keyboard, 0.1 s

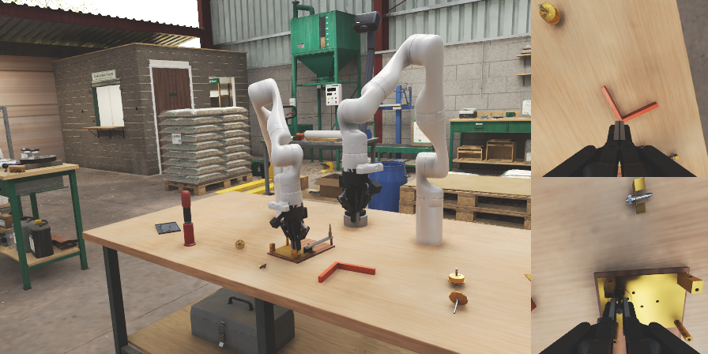R 80 484 1381, 6 100 2, -64 2 77, 7. L 251 346 1211, 0 100 0, -86 0 -51, 0. Camera 1297, -1 18 98, 100 5 0

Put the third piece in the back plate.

R> r1 q3 x7
